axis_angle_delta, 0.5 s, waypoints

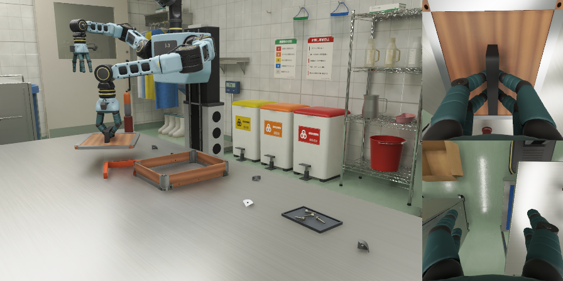R 352 -435 314, 0 0 -100, 0 100 0, 112, tips 19 -66 131, 19 66 131, -19 66 131, -19 -66 131. L 525 226 97, 1 0 -100, 81 -59 1, 0, tips 19 5 131, 19 -6 131, -19 -5 131, -19 7 130. Base. Camera 1107 1507 366, -63 -75 -22, -76 64 -1

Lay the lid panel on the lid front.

right position: 0.0 0.1 0.0; rotation: -1.00 0.03 0.01 0.1
left position: -4.7 20.1 0.8; rotation: 0.02 0.01 -1.00 34.2; thumb: 0.0 -0.9 -0.4; index: 0.0 1.2 -0.6; middle: 0.0 1.3 -0.6; ring: 0.0 -1.1 -0.6
base: 0.0 0.0 0.0
